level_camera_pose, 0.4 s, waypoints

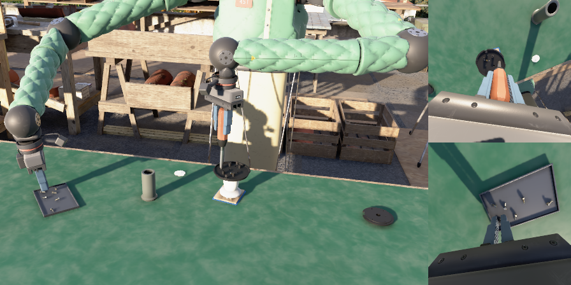R -484 640 1046, 12 99 4, 40 -1 -92, 8. L 36 452 1070, -1 100 -1, -63 0 78, 29. Base. Camera 668, 1 42 91, 100 -3 0
R379660512512599504540499408008 L509613517499600499437500578029 B500500500

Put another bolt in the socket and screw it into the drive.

R379660512512599504540499408009 L509613517500600500437500578000
